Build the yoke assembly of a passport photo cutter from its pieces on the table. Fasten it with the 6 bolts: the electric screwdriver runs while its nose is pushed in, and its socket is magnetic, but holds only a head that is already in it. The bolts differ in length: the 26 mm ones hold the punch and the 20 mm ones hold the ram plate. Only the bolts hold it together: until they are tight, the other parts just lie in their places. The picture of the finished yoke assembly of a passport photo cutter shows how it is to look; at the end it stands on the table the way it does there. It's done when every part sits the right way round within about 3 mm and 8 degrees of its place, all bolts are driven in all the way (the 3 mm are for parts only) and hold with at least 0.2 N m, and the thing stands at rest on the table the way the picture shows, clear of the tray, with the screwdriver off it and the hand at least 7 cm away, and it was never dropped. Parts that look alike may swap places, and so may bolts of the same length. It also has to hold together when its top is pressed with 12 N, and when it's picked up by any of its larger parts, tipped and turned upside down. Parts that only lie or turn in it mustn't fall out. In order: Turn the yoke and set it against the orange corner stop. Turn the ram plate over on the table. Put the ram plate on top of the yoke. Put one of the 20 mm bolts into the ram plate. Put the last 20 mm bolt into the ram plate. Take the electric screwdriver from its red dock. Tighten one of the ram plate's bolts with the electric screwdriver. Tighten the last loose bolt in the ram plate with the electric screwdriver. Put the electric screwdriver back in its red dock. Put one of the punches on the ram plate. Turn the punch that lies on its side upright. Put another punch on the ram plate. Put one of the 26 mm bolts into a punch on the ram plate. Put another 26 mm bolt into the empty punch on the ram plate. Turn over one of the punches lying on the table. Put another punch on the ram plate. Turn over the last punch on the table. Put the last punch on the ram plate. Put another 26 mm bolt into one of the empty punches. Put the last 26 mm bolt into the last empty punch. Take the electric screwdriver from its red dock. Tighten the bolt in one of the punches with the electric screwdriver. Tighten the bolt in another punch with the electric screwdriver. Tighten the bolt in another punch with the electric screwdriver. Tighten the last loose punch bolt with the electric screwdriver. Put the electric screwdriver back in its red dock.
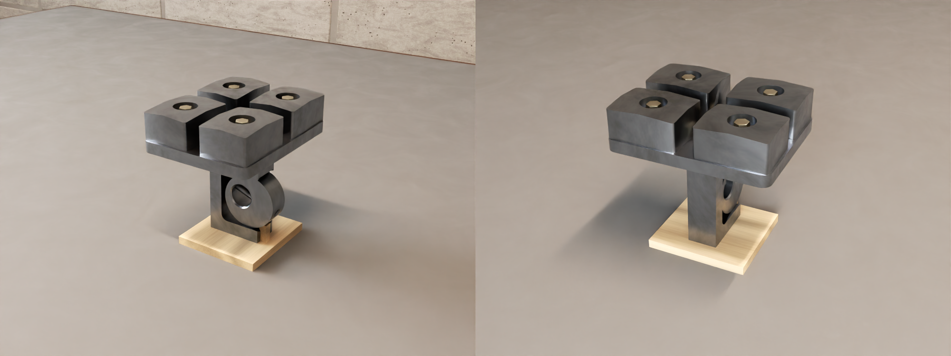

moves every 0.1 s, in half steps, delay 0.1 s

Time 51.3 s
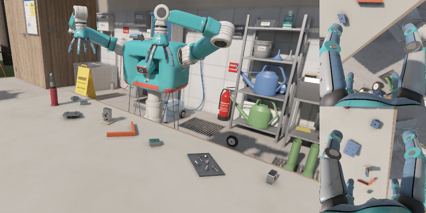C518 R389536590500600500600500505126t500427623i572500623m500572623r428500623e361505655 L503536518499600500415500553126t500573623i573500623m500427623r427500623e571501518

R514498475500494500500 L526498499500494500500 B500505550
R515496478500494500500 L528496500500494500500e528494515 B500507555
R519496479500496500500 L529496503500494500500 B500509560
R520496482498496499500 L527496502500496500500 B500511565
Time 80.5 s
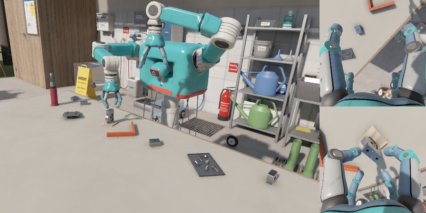C518 R442595528501600500538500593058t500464623i536500623m500536623r464500623e414532595 L495536496500600500433500574126t500573623i573500623m500427623r427500623e562500476

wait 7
Rt500499501i503500501m500502501r497500501
Rt500490503i514500502m500511503r486500502
Rt500480503i538500499m500524503r462500498
Rt500470500i550500490m500532500r450500490
Rt500473497i543500487m500527497r457500487
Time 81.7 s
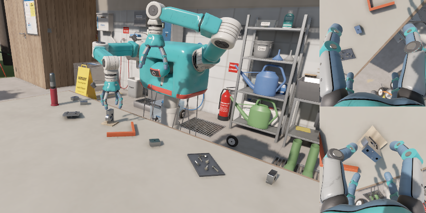C518 R442595528501600500538500593086t500450626i558500626m500550626r442500625e414532595 L495536496500600500433500574126t500573623i573500623m500427623r427500623e562500476

Rt500482497i528500485
Ri515500490r489500492
Ri505500495m500503499r494500495
Ri503500497
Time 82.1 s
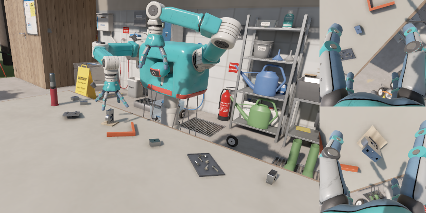C518 R442595528501600500538500593126t500428623i593500611m500571623r408500613e414532595 L495536496500600500433500574126t500573623i573500623m500427623r427500623e562500476

Ri503500498
hold
Rt500506500m500494500r496500497
R500492500t500512500m500487500
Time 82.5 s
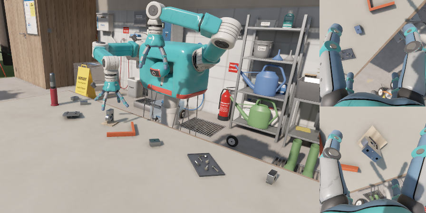C518 R442595528501600500538500593126t500427623i596500608m500572623r407500612e414532595 L495536496500600500433500574126t500573623i573500623m500427623r427500623e562500476

R500488500t500512500m500488500
R500482500t500510500m500489500
R497480501500502500500t500507500m500495500
R479482505500512500500t500505500m500495500
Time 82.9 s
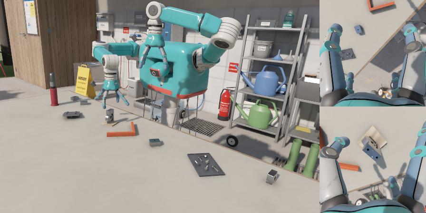C518 R442592528501600500538500593103t500441623i595500610m500558623r404500609e414531595 L495536496500600500433500574126t500573623i573500623m500427623r427500623e562500476

R454488508500522500500t500499500m500498500
R427500512500534500500t500506501i499500500m500481500r502500502e477496527
R411510515500544500500t500523499i498500502m500460493r504500504
R406514515500546500500t500538493i496500504m500447481r505500504
